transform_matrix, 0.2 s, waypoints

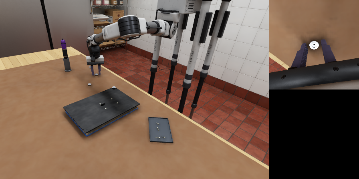R 594 -279 18, 0 0 -100, 91 -41 0, 34. Base. Camera 1101 641 529, -59 -61 -52, -74 67 6
matrix: 0.413 0.911 -0.001 0.594 0.911 -0.413 0.000 -0.279 -0.001 -0.001 -1.000 0.018; gripper: 0.034
base: 0.000 0.000 0.000

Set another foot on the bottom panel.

matrix: 0.410 0.912 0.002 0.594 0.912 -0.410 0.009 -0.279 0.008 -0.002 -1.000 0.016
